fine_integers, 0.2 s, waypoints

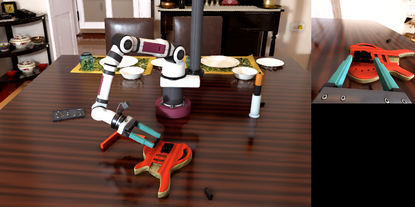R 364 -69 813, 27 90 -35, 96 -29 -1, 63. Camera 1430 4 1467, -90 -6 -42, -6 100 -1
36440,-6945,81324,-17143,-12700,-11879,6257

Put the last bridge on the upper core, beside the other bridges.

36549,-6854,81224,-17142,-12696,-11877,5274
